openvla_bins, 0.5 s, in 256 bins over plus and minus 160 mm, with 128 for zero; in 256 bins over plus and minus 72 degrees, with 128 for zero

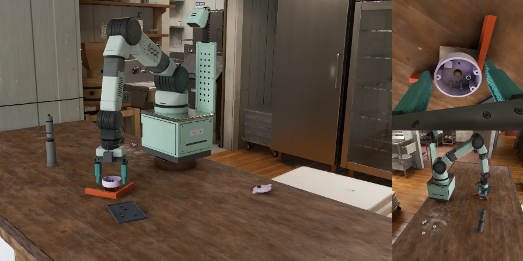R -308 180 1607, -1 98 21, 100 2 -7, 84. Camera 597, 1 -97 -23

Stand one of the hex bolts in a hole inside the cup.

128 109 124 128 128 128 227
